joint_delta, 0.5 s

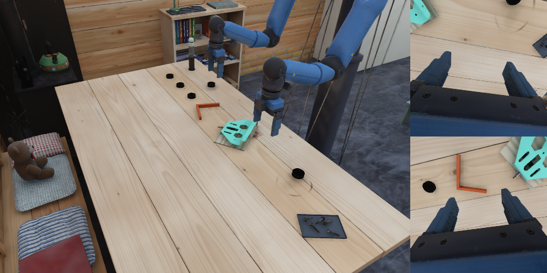R joints 3 10 104 0 -114 -2, 486 -240 247, 0 0 -100, 2 100 0, 78. L joints 5 22 88 0 -110 -5, 560 255 251, 0 0 -100, 0 100 0, 94. Torso joints 819. Base. Camera 1210 965 891, -39 -70 -60, -88 48 1

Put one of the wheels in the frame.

R617441489501568514486 L500500499500500500500
